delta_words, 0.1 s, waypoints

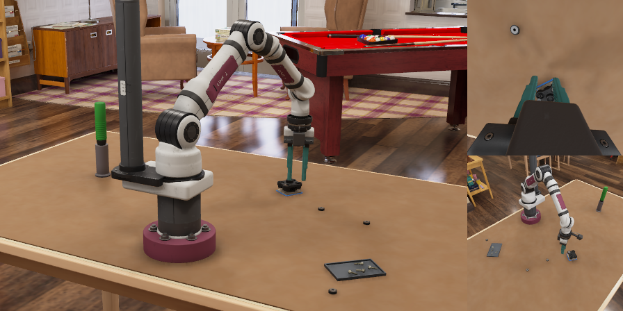R 182 632 1935, -1 100 1, -100 -2 8, 27. Camera 701, 0 28 96, 100 -1 0

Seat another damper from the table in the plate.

R right 37 down 10 near 50 tipnear 1 ccw 16 tipright 1
